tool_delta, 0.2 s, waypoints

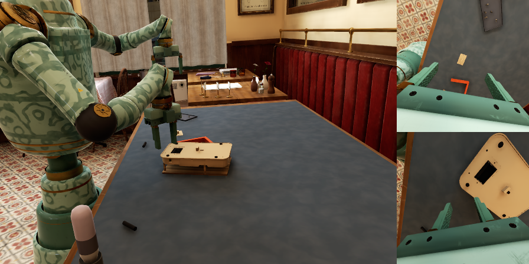R -127 341 945, 0 100 1, 76 -1 64, 52. L -152 181 1458, 0 100 0, 96 0 30, 110. Base. Camera 465, -2 31 95, 100 6 0

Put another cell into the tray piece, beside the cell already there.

R465458503501500533504 L500500500500500500500 B500500500
